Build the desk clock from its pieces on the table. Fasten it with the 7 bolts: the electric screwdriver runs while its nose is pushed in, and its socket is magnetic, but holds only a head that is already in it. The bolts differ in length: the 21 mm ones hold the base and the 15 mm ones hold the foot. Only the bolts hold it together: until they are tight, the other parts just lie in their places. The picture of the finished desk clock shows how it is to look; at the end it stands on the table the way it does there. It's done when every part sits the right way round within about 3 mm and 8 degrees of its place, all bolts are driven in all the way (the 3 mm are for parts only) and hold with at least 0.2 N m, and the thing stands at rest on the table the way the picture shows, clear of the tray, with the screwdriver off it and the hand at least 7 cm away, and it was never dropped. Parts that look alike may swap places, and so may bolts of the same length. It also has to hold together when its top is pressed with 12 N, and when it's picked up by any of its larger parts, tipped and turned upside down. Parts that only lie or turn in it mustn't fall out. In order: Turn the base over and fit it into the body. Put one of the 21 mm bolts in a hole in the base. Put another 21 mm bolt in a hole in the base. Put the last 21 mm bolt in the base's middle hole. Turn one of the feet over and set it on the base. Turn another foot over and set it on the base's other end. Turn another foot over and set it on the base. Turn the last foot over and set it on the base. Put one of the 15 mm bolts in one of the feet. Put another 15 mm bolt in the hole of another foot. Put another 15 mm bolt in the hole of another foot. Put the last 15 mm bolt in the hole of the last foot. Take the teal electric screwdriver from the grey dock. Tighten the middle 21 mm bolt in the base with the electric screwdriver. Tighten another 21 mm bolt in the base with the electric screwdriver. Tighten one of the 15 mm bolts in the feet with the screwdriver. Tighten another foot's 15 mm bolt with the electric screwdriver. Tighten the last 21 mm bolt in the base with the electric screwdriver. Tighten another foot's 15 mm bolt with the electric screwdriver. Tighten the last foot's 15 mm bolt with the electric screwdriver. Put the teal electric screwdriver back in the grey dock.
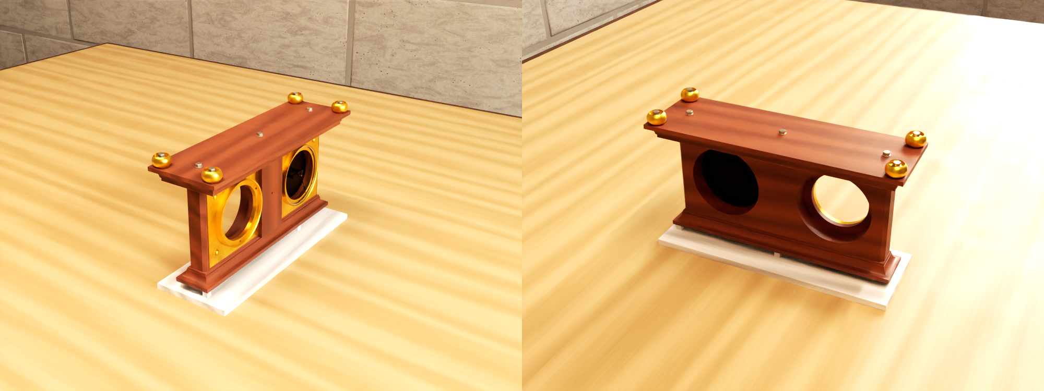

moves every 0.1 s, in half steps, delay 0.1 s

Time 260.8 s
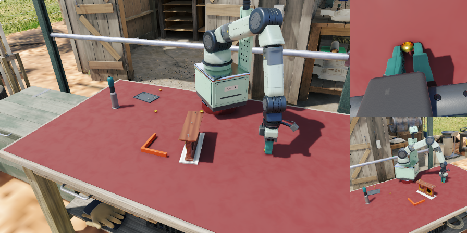C530 R591689490500600500524500597017e587560530

R514504497
R514504497
R514504497
R510504500
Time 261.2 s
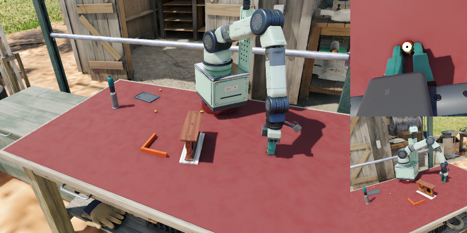C530 R594690489500600500524500597017e588561530

R506502501
R504500499
hold
hold
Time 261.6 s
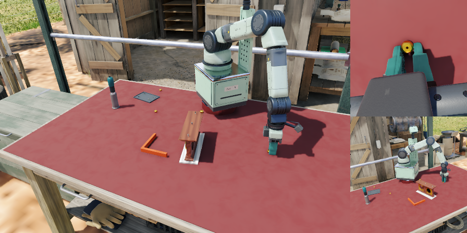C530 R595690489500600500524500597017e590562530

R500500500
hold
R500500500500500500514
R500500500500500500508
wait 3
